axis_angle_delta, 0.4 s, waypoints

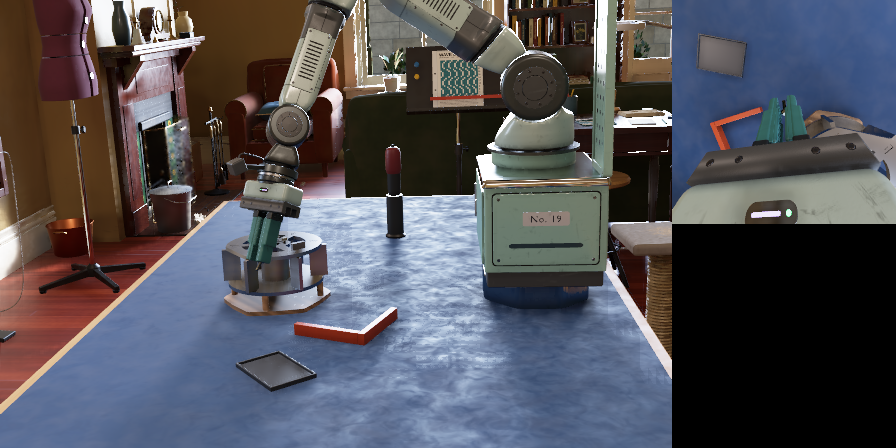R 475 176 132, 21 36 -91, 87 -49 1, 11. Camera 162 1527 528, 13 -96 -25, -99 -12 -5

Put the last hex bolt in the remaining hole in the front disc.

position: 1.6 -10.8 2.5; rotation: -0.83 0.42 0.37 18.4; gripper: 0.0
